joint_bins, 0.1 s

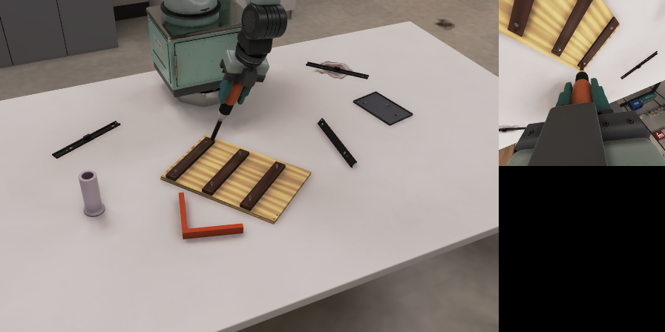R joints -13 34 -13 120 -6 44 13, 343 -58 185, -29 -20 -93, -8 -97 24, 35. Camera 1382 -508 884, -70 34 -63, 42 91 2

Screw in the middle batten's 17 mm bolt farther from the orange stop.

131 121 130 131 132 121 124 0
